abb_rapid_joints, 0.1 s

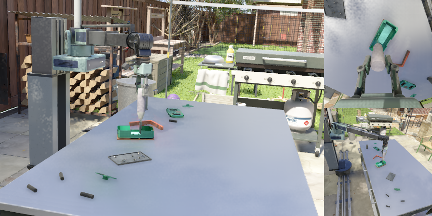R joints 50 92 272 272 0 -93 -102, 698 -763 221, 1 0 -100, -79 61 0, 37. Torso joints 675. Base. Camera 1152 -2443 555, -20 95 -23, 97 22 5
MoveAbsJ [49.7,92.5,271.7,272.3,-0.1,-93.1,-101.9], vmax, fine, tool0;
g_MoveTo 37.2;
Set_torso [675.0];
Set_base [0.0,0.0,0.0];

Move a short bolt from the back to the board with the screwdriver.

MoveAbsJ [49.7,92.6,269.2,269.8,-0.2,-92.7,-101.9], vmax, fine, tool0;
g_MoveTo 0.3;
